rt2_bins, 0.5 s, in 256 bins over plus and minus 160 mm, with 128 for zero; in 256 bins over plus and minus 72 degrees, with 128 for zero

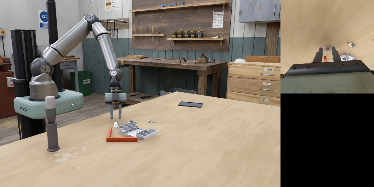R 418 169 38, 30 -34 -89, 74 67 -1, 30. Base. Camera 1292 -700 430, -62 76 -22, 77 63 0

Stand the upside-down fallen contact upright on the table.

0 128 128 126 128 128 128 185 128 128 128
